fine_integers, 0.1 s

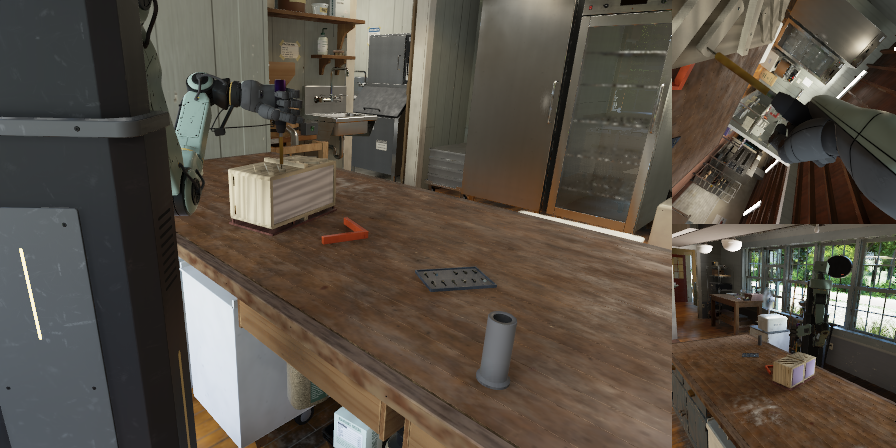R 541 -260 329, -58 -81 -7, 82 -57 -6, 0, tips 44 75 123, 27 49 79, 7 48 78, -13 44 72. Base. Camera -622 -312 425, 95 -3 -32, -3 -100 2
54127,-25990,32905,17052,9482,-16316,0,4422,7541,12347,2718,4862,7868,743,4804,7808,-1289,4410,7204,0,0,0

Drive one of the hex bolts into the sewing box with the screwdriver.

54082,-26148,32265,16961,9486,-16420,0,4316,7808,12173,2774,5559,7017,793,5514,6922,-1343,5188,6536,0,0,1
